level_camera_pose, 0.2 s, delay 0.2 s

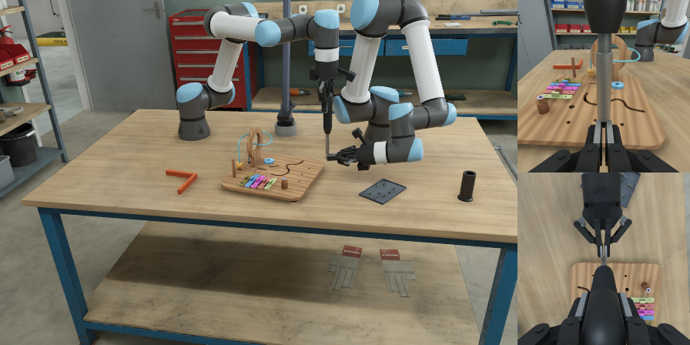R 202 504 1467, 1 100 0, -41 0 -91, 30. L 229 697 1456, -90 22 37, 38 -1 93, 3. Camera 796, -2 46 89, 100 5 0
R551626617501600500459500409030 L557674614410522537538499593003

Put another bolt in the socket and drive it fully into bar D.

R551626617501600499454500411021 L557674614410521537538499593000
